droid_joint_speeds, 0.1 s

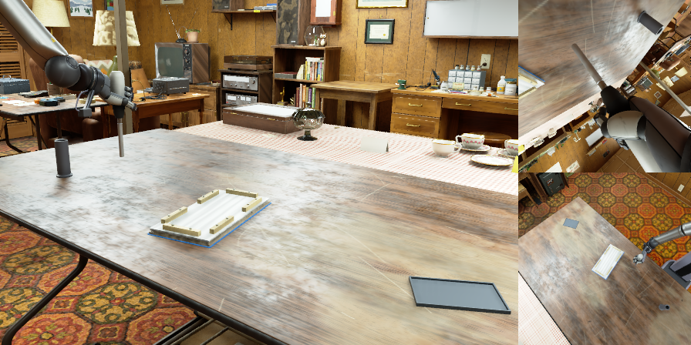R joints 155 20 -42 111 -66 49 -62, 513 -450 272, 80 -57 -19, 49 80 -36, 0, tips 31 55 85, 16 30 60, 4 29 62, -7 25 59. Torso joints 731. Base. Camera -271 -1397 438, 77 58 -27, 60 -80 1

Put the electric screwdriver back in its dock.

[0.04, -0.45, 0.39, 0.48, 0.65, -0.01, -0.35, 1.00, 0.000, 0.000, 0.000, 0.000, 0.000, 0.000, 0.000, 0.000, 0.000, 0.000, 0.000, 0.000, 0.000, 0.000, 0.000, 0.00]
